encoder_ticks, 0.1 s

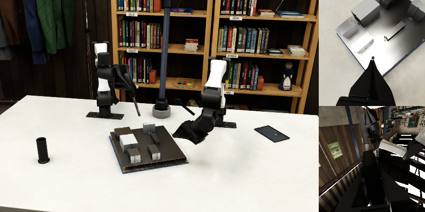R joints 20 -43 149 -20 50 -3, 305 -97 263, 50 86 7, -86 50 -11, 32. L joints 8 31 79 68 52 70, 437 112 120, -5 -61 -79, -88 40 -25, 1. Camera 1689 208 791, -91 -12 -40, -14 99 2
2274,1554,3742,1815,2616,2012,32,2134,2401,2948,2818,2641,2839,1

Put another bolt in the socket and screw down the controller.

2274,1554,3742,1815,2616,2012,22,2194,2427,2913,2834,2613,2835,0
